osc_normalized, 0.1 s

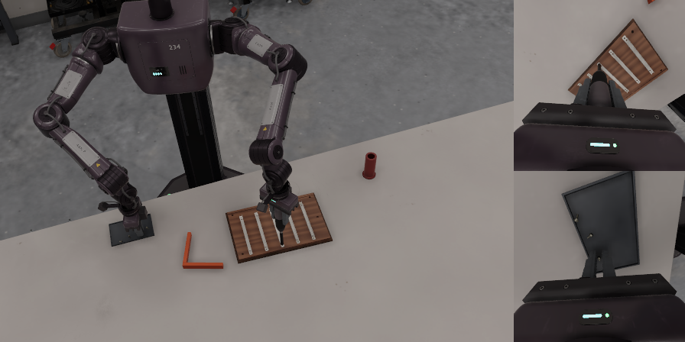R 501 -149 778, 0 2 -100, -100 -5 0, 10. L 600 331 931, 1 0 -100, -64 -77 0, 32. Base. Camera 1642 324 2324, -66 -3 -75, 3 100 -7

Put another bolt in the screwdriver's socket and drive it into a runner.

[0.001, -0.002, -0.004, 0.000, 0.000, 0.000, 0.82, 0.000, 0.000, 0.000, 0.000, 0.000, 0.000, 1.00, 0.000, 0.000, 0.000]
